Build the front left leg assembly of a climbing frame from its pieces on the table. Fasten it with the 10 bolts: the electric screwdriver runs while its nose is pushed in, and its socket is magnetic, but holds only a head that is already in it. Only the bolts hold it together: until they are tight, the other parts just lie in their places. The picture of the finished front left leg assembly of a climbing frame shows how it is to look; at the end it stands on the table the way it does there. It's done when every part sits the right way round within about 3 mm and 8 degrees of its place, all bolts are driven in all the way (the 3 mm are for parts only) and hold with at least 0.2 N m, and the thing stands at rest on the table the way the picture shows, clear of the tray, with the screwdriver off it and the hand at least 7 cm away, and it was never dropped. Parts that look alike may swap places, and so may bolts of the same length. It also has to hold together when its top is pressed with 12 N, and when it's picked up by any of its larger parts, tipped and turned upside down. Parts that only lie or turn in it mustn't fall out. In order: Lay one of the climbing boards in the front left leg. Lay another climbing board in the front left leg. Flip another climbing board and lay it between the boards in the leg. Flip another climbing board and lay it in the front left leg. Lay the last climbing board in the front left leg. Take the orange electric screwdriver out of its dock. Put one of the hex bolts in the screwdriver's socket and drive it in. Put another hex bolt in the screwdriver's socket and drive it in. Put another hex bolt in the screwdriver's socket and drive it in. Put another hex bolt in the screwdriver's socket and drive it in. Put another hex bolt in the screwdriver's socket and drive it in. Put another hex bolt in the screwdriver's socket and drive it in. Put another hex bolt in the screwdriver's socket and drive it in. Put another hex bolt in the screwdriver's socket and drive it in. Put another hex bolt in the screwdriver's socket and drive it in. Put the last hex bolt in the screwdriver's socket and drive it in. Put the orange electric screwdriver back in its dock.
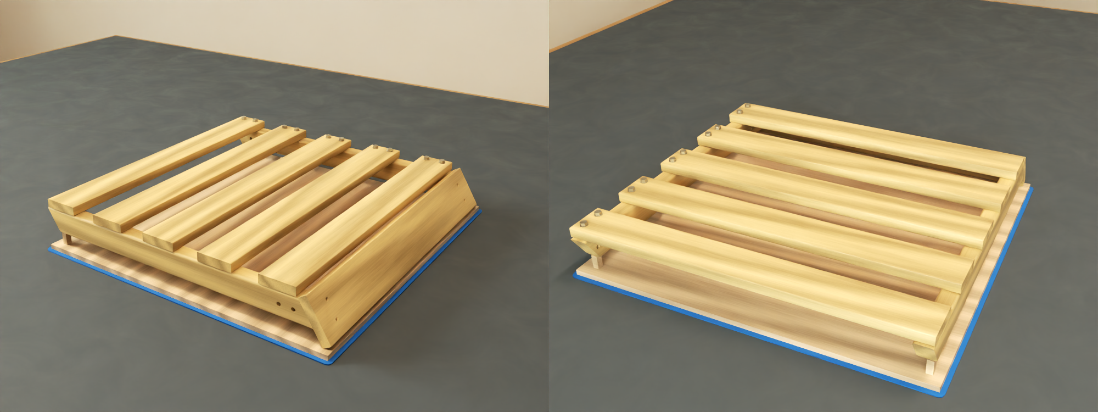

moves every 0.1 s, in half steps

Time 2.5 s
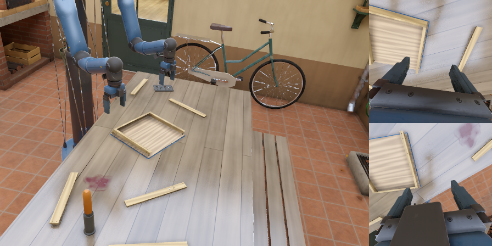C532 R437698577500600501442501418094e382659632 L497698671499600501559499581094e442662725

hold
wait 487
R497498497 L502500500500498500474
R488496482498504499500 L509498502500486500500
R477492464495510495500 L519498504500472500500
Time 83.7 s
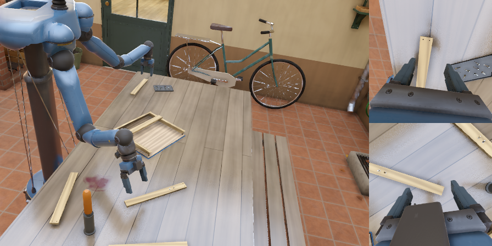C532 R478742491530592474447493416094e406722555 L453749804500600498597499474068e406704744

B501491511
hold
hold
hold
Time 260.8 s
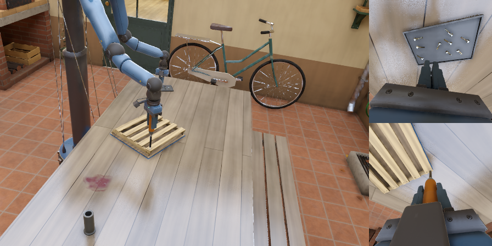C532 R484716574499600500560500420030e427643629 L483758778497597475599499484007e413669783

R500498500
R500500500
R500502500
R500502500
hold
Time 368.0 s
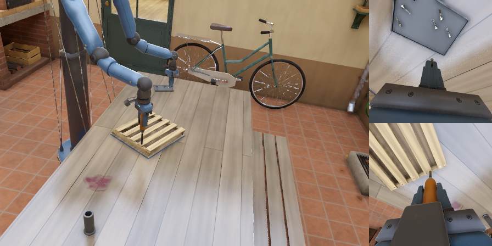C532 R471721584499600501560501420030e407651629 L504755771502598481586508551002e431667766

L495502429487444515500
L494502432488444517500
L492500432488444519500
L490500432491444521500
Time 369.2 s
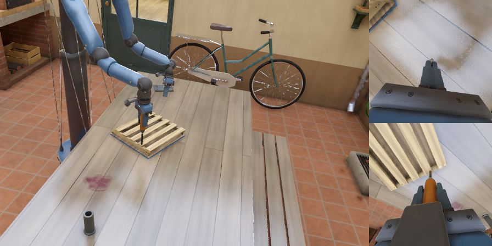C532 R471721583499600501560501420030e407651629 L495755731489591459474537589002e428668758

L472496443498450533500
L473494445498450533500
L471494447500452535500
L469494448502452536500
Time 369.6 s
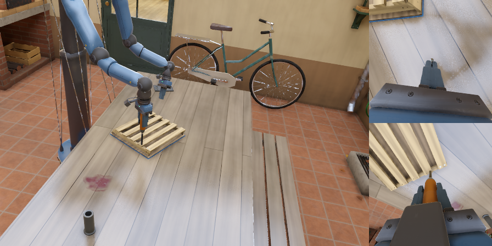C532 R471721583499600501560501420030e407651629 L489754719483587453435525572002e426668757

L470494450502454536500
L470496454502458533500
L475496463503466528500
L482496476503476520500
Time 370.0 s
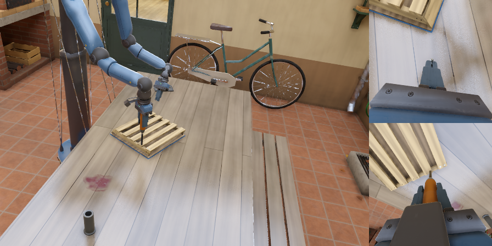C532 R471721583499600501560501420030e407651629 L482753710477583449412505548002e425668755

L490498486503488512500
L497500495501496504500
hold
hold
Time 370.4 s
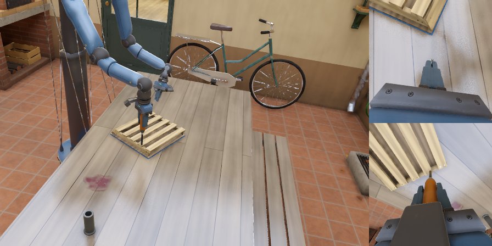C532 R471721583499600501560501420030e407651629 L481753708476582448410500543002e424668755

hold
hold
hold
hold
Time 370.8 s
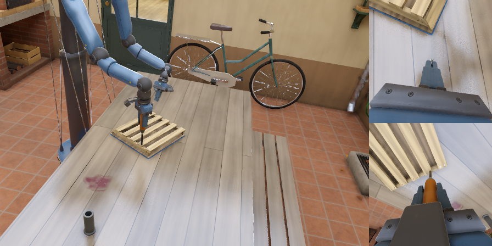C532 R471721584499600501561501420030e407651629 L481753708476582448410500543002e424668755

hold
hold
hold
hold
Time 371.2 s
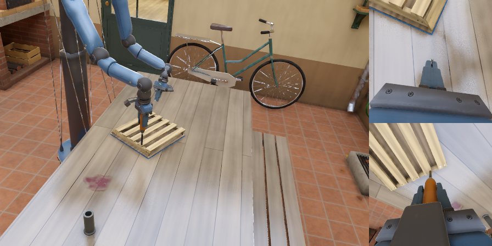C532 R471721584499600501561501420030e407651629 L481753708476582448410500543002e424668755

hold
hold
hold
hold
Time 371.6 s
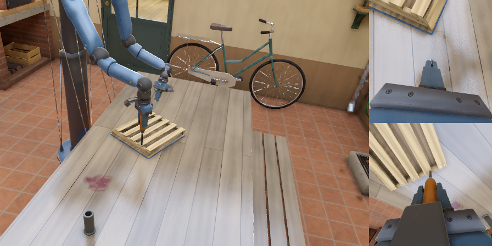C532 R471721584499600501561501420030e407651629 L481753708476582448410500543002e424668755

R498504500
R498498500
R498494500
R498488500
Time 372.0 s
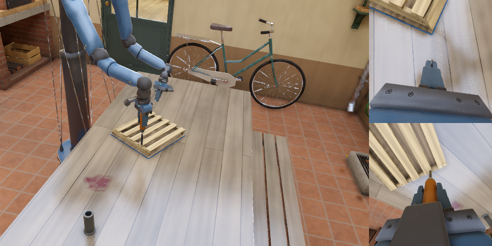C532 R471721584500600500560501420030e406652629 L481753708476582448410500543002e424668755

R500472500
R500460500
R499462502
R499468502
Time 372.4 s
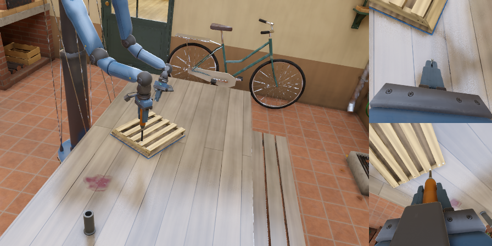C532 R471713584500600500560501420030e406652630 L481753708476582448410500543002e424668755

R500478500
R500486500
hold
hold
hold
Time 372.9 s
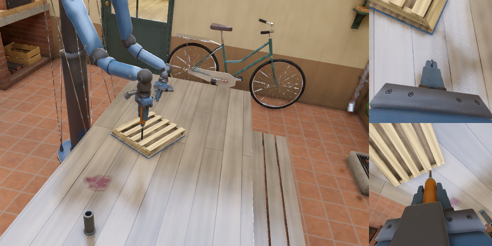C532 R471711584499600501560501420030e406652630 L481753708476582448410500543002e424668755

hold
hold
hold
hold
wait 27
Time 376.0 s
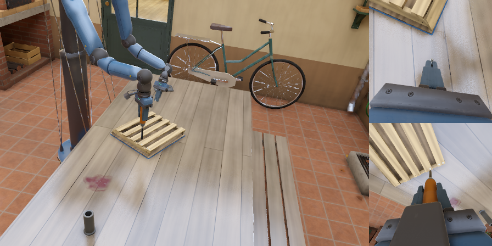C532 R471711584499600501560501420030e406652630 L481753708476582448410500543002e424668755

R509498510
R518500524
R532502542
R545506559
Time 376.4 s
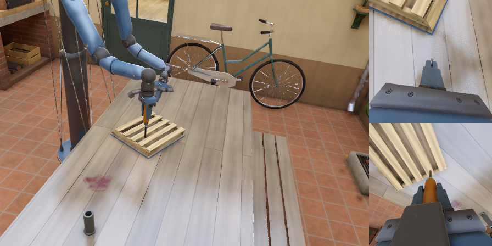C532 R476712590499600501560501420030e408652632 L481753708476582448410500543002e424668755

R550508570
R547508577
R544506580
R542506581
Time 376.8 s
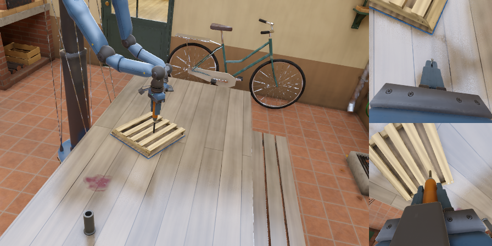C532 R487714607499600500560501420030e413651638 L481753708476582448410500543002e424668755

R538506581
R536506584
R531508579
R524510568
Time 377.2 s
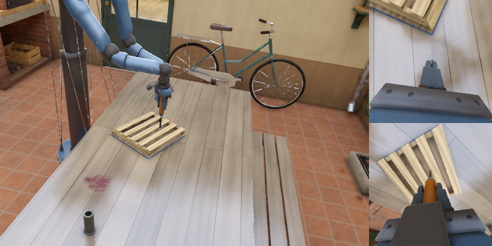C532 R494717625499600500560501420030e417650645 L481753708476582448410500543002e424668755

R516514550
R509516529
R503516514
R499516504
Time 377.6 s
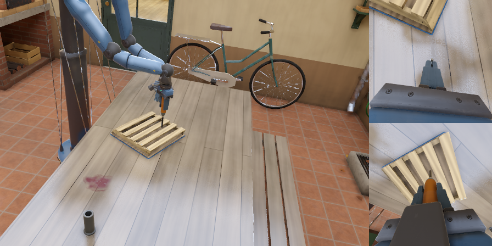C532 R496721631499600500560501420030e419649648 L481753708476582448410500543002e424668755

R501510498
R503504495
R505498495
R505496495
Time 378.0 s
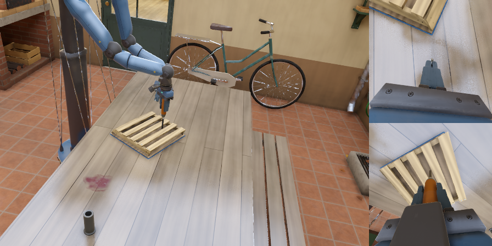C532 R497722630499600501560501420030e420648647 L481753708476582448410500543002e424668755

R505496495
R505498497
hold
R503496497
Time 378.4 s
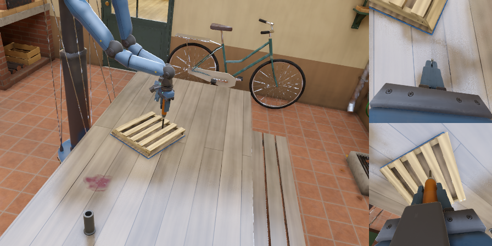C532 R497722629498600501560502420030e422646647 L481753708476582448410500543002e424668755

hold
hold
hold
hold
hold
hold
hold
hold
hold
R503496497
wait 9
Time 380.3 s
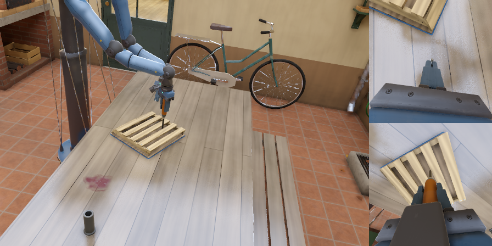C532 R497722629498600502560503420030e422645646 L481753708476582448410500543002e424668755

R505498497
hold
hold
hold
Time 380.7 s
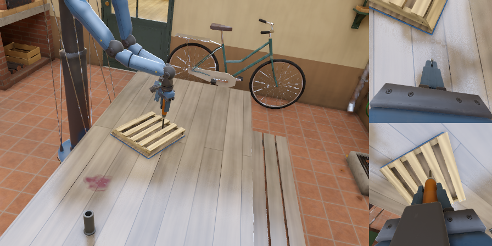C532 R498722629498600502560503420030e422645646 L481753708476582448410500543002e424668755

hold
hold
hold
hold
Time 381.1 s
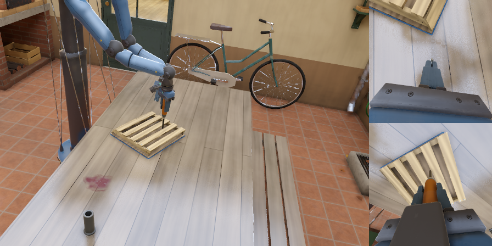C532 R498722629498600502560503420030e422645646 L481753708476582448410500543002e424668755

hold
R500498500
R497498503
R495498505
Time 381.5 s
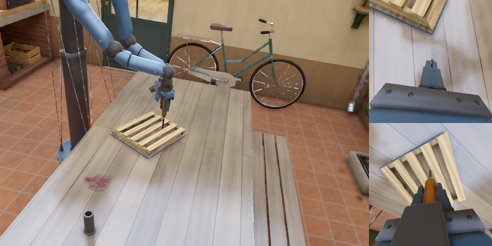C532 R497722629499600501560502420030e421646647 L481753708476582448410500543002e424668755

R493498506
R493490506
R495478503
R500468500
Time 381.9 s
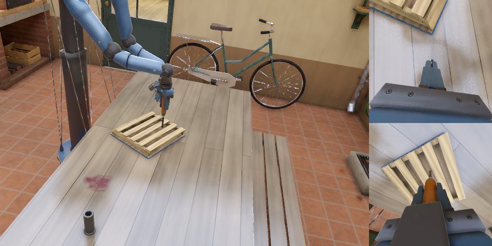C532 R496720630500600500560501420030e419648648 L481753708476582448410500543002e424668755

R500468500
R498478500
R498490500
hold
hold
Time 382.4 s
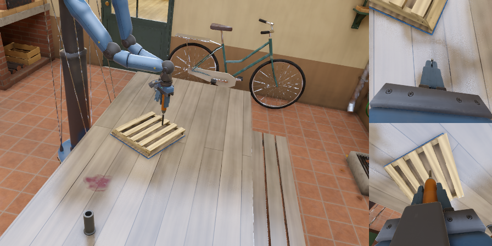C532 R496716630499600501560501420030e418649648 L481753708476582448410500543002e424668755

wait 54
R501498506500502500500
R503496520503510497500
R503494538507518496500
R502494559513526495500
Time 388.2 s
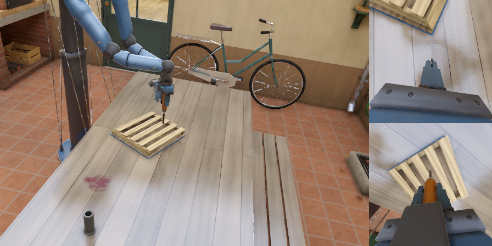C532 R497715633501600502556502417030e418650649 L481753708476582448410500543002e424668755

R503490575518532496500
R501488582520536497500
R497486583522536497500
R493484582522534499500
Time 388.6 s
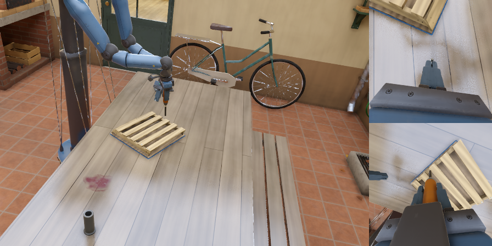C532 R497713651506598516531514406030e414653653 L481753708476582448410500543002e424668755

R491482582523534503500
R488482579524534505500
R482486570524532505500
R471502550522532505500
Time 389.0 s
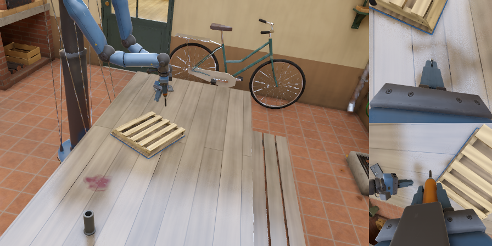C532 R495710668510595531506531405030e408657657 L481753708476582448410500543002e424668755

R460514532522532505500
R454522521524534505500
R450522516524534507500
R450518514522534507500
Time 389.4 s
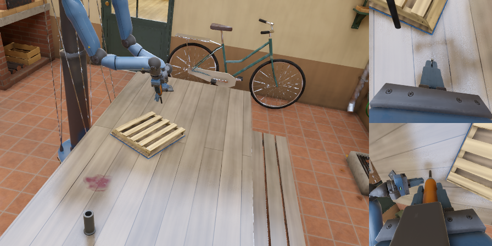C532 R487714674515589542484544412030e396663658 L481753708476582448410500543002e424668755

R450514514522532507500
R448512516523532509500
R450508516523532509500
R455504517523528509500
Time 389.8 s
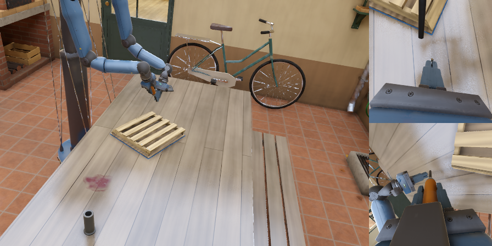C532 R474717677522582553457557430030e381668658 L481753708476582448410500543002e424668755

R461504516520524508500
R475508514514518505500
R487510513507510504500
R498504509504504501500
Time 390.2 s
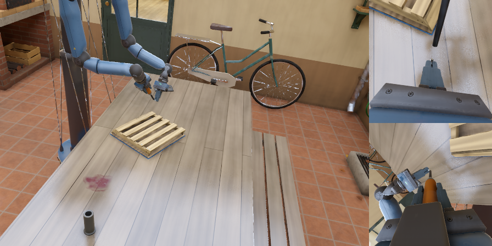C532 R468719680526577559446562443030e373669659 L481753708476582448410500543002e424668755

hold
hold
R498498499
R498498499
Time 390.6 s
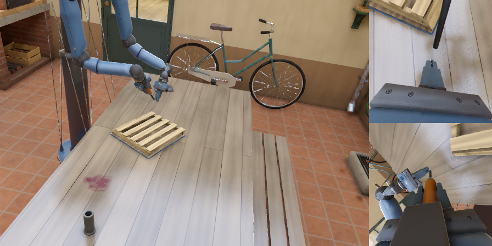C532 R469719681527576559446563444030e373669660 L481753708476582448410500543002e424668755

hold
hold
hold
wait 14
R500500502
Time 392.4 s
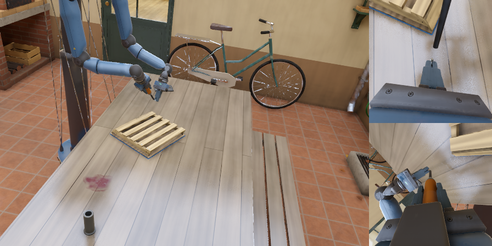C532 R468719681527576559446563444030e373669660 L481753708476582448410500543002e424668755

R507504513
R511508520
R509510519
R505510513
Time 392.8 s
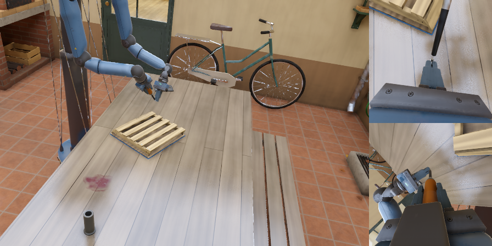C532 R470721684527576559446563444030e375669660 L481753708476582448410500543002e424668755

R504508507 L500498500
R501504504
R501500504
hold
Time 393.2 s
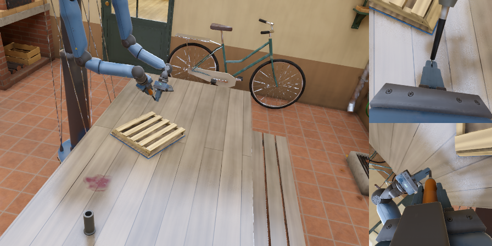C532 R471723685527576559446563444030e375669660 L481753708476582448410500543002e424668755

hold
R498500500
R500500498
R500500498
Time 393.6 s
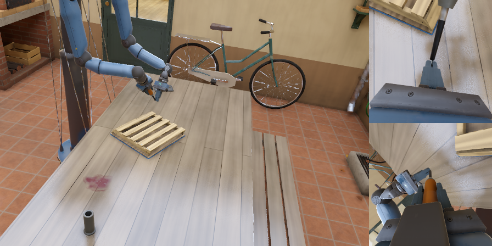C532 R471723685527576559446563444030e375669660 L481753708476582448410500543002e424668755

R502498500
R502496501
R499496502
R497498503
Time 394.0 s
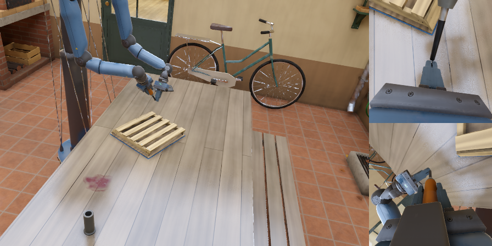C532 R471723685527576559446562444030e376669660 L481753708476582448410500543002e424668755

R496500501
R496500499502502501500
R498498499504508507500
R500498500504508507500
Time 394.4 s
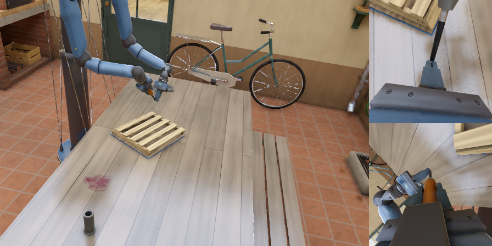C532 R471723686527576559442562447030e375669660 L481753708476582448410500543002e424668755

R502498500497492495500
R500498500492478485500
R500498500497490495500
R498500500503506505500
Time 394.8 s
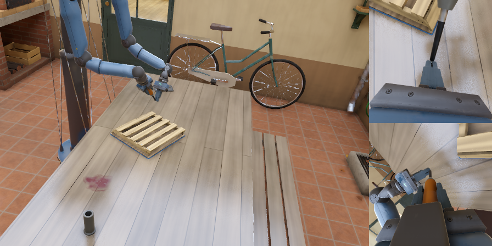C532 R471723686527576559449563441030e376669660 L481753708476582448410500543002e424668755

R498500500503508505500
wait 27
L498500500500500500515
L498500500500500500507
hold
